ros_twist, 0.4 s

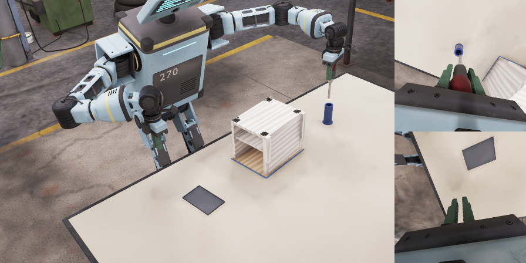R 398 -308 262, 0 0 -100, 100 0 0, 12. L 492 550 258, -2 -1 -100, 26 -97 1, 36. Base. Camera 1652 -917 1272, -69 44 -57, 59 80 -10

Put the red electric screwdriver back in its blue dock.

right_twist: {linear: {x: 0.000, y: 0.000, z: 0.000}, angular: {x: 0.00, y: 0.00, z: 0.00}}
right_gripper: {position: 0.012}
left_twist: {linear: {x: -0.001, y: 0.012, z: -0.041}, angular: {x: 0.00, y: 0.00, z: 0.00}}
left_gripper: {position: 0.026}
cmd_vel: {linear: {x: 0.000, y: 0.000}, angular: {z: 0.000}}
